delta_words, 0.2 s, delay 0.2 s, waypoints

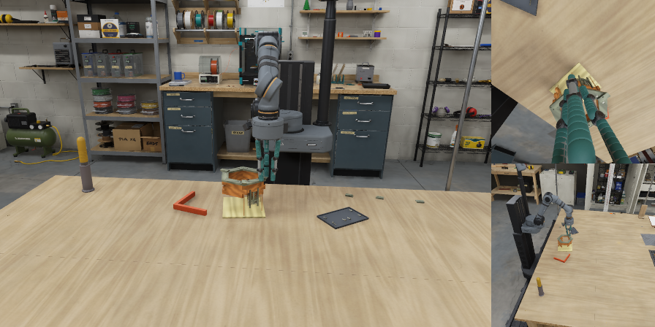R 74 454 1164, 0 100 0, 3 0 -100, 29. Base. Camera 595, 0 33 94, 100 0 0

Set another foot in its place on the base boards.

R up 2 cw 1 open 1 B500501500
